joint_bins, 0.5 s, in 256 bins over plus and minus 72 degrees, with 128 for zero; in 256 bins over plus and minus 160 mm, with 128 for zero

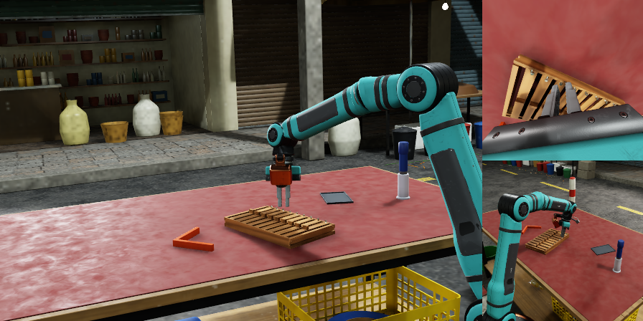R joints -9 16 96 10 77 -133, 753 145 56, -17 15 -97, -66 -75 0, 13. Base. Camera -666 1140 532, 85 -50 -19, -52 -85 -5

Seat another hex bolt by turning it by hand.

125 131 126 119 132 87 31 128 128 128
